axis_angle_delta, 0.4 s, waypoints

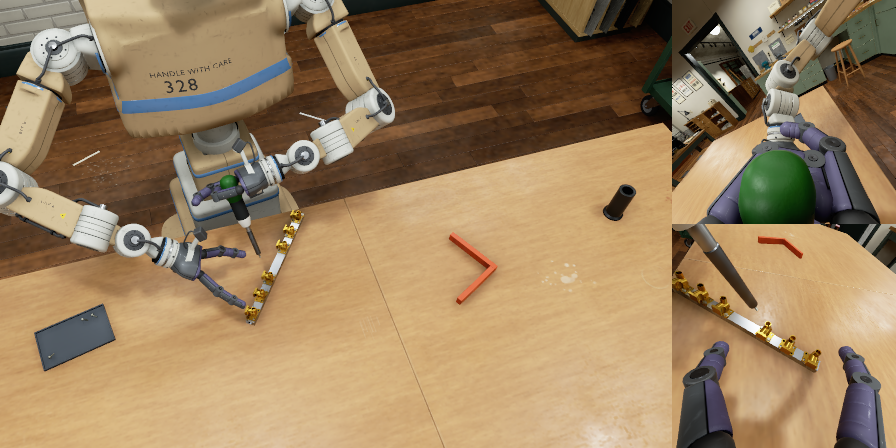R 495 -84 71, 36 76 -54, 93 -28 22, 126, tips 0 -73 146, 0 74 147. L 391 -120 226, 4 -99 -11, -87 2 -49, 0, tips 0 4 140, 0 19 66. Base. Camera 1150 -151 1131, -54 24 -81, 40 92 1

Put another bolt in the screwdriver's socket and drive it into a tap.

right position: 0.2 2.0 -1.9; rotation: 0.41 0.30 -0.86 28.0; gripper: 12.6; thumb: 0.0 -0.2 0.0; index: 0.0 0.1 0.0
left position: 11.3 1.3 0.9; rotation: -0.36 0.89 0.29 25.3; thumb: 0.0 -0.7 -0.2; index: -0.3 -3.0 -4.6
base: 0.0 0.0 0.0
